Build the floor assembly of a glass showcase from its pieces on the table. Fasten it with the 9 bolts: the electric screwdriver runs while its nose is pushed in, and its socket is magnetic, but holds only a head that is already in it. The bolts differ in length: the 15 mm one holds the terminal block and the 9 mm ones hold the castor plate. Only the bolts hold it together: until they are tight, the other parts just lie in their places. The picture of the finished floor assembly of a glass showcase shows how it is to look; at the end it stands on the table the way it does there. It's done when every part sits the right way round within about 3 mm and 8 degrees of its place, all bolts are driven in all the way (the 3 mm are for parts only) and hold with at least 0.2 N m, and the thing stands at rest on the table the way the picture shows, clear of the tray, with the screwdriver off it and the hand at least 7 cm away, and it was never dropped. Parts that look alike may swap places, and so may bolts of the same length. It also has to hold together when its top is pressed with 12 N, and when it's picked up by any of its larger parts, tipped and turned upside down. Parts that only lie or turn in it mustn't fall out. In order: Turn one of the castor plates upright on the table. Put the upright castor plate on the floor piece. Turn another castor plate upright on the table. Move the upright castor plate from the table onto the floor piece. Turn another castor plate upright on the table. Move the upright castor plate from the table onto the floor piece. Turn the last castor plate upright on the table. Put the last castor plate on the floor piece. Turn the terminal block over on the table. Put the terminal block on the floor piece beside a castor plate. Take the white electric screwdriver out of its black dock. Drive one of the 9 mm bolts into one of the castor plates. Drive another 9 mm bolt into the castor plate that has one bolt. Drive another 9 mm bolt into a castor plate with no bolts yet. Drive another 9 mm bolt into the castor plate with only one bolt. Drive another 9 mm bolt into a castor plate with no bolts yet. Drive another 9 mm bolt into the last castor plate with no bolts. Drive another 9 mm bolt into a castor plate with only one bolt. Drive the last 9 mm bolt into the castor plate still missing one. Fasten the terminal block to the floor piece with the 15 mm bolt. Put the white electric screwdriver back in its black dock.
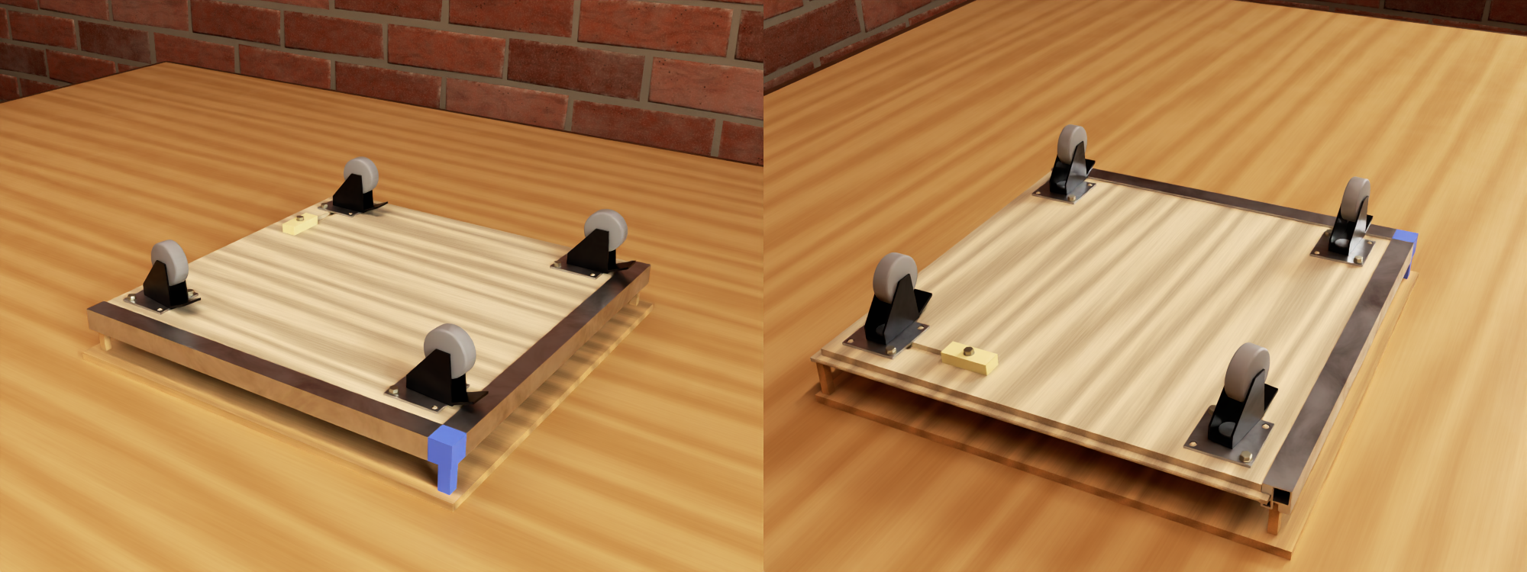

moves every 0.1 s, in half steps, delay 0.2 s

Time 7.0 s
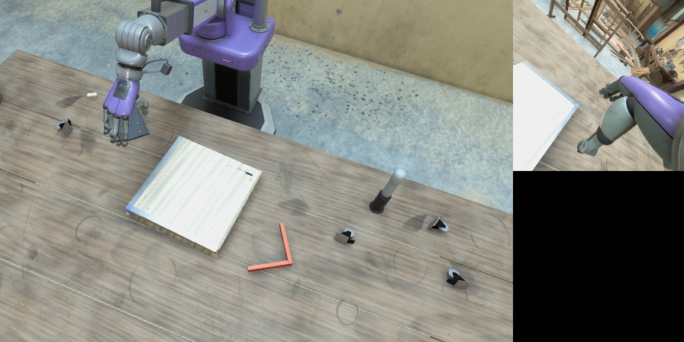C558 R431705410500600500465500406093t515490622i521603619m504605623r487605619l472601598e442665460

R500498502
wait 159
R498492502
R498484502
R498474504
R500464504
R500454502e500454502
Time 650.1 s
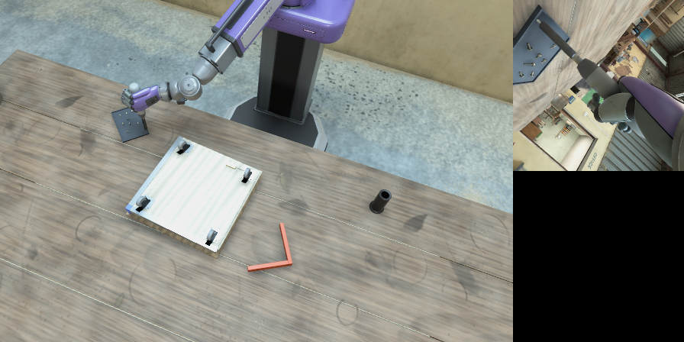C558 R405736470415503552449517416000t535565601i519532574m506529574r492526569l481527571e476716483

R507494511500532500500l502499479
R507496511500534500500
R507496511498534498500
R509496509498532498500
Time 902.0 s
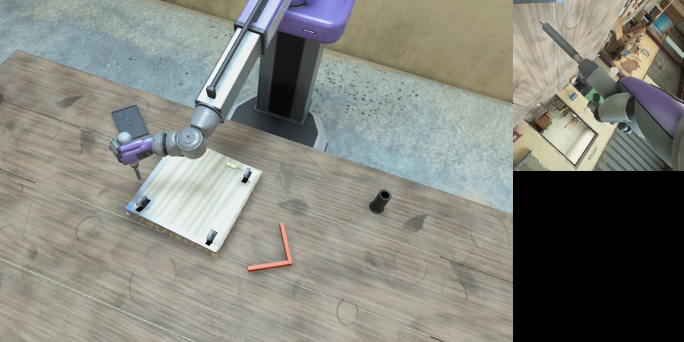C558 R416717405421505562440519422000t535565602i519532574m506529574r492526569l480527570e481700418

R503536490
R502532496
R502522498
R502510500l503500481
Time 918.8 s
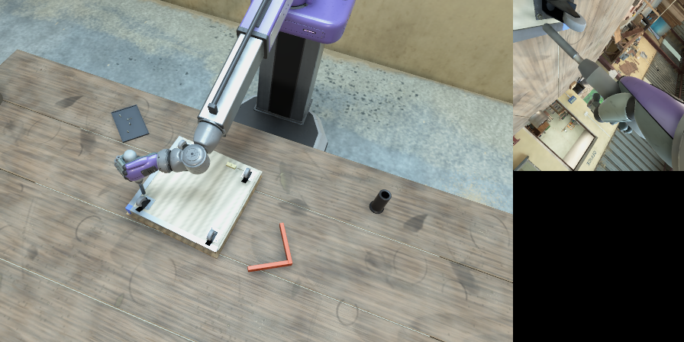C558 R417727401420505560442519421000t535565602i519532575m506529574r492526569l480527570e482709415

R497456514
R492448521
R484464541498500500500
R475486562498498502500
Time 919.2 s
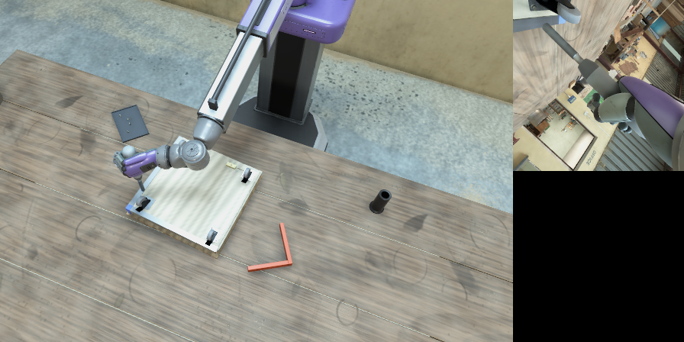C558 R416720403420505560442519421000t535565601i519532574m506529574r492526569l480527570e481702418

R467504580500496504500t499501500
R465514587500496504500
R462518591
R462518595500498500500l502499480
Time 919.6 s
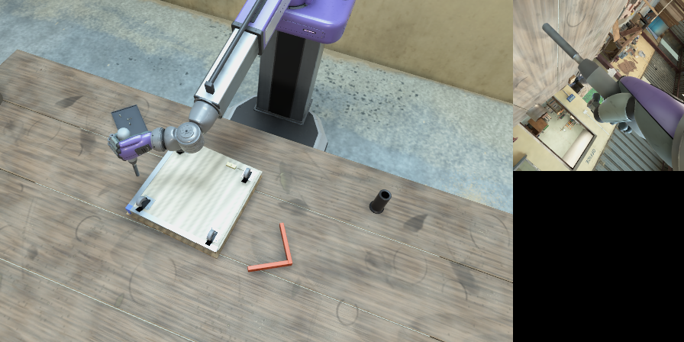C558 R411719416419503558443518420000t535565601i519532574m506529574r492526569l480527570e477703434

R464520597500498500500
R464522597500498500500
R460520595
R456518597
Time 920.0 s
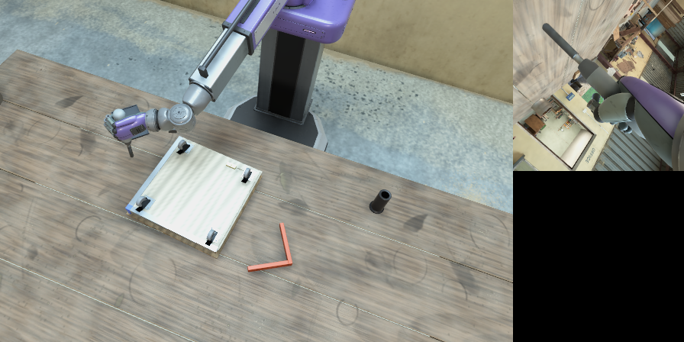C558 R402723437418502557444517419000t535565602i519532574m506529574r492526569l480527570e471707453

R456516597t499502499
R456518595
R458522595500502496500
R458522593
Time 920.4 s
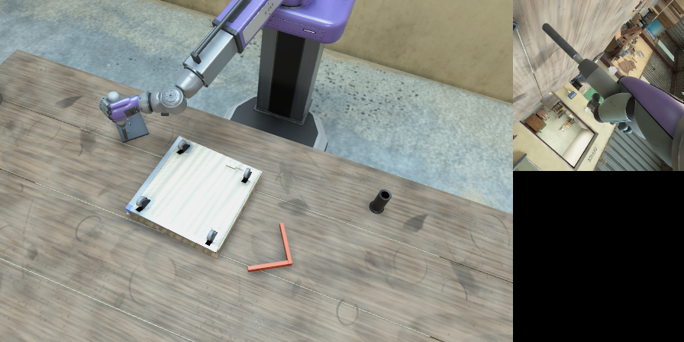C558 R393728457418502557444517419000t535565602i519532574m506529574r492526568l480527570e464711471

R460522591498502496500l503500480
R463520585499502494500
R472514568498502496500
R482510549498502498500
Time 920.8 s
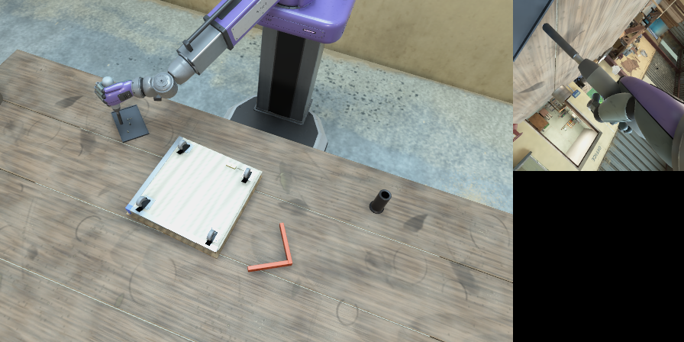C558 R384733477418503558444518419000t535565602i519532574m506529574r492526568l480527570e457714487

R494504524
R499500508500502498500
hold
hold
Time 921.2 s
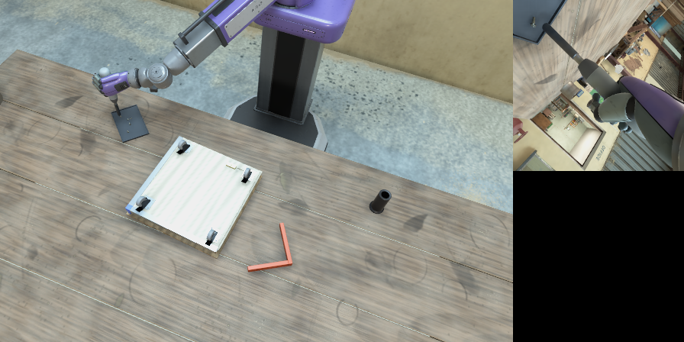C558 R381735485419504558443519420000t535565602i519532574m506529574r492526568l480527570e455715492

hold
hold
hold
Rl502499480
hold
Rt499502499
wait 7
Rl503500480
hold
hold
hold
hold
hold
hold
Rr499502483
hold
hold
Rl502499480
R498502506
R493508511498500498500
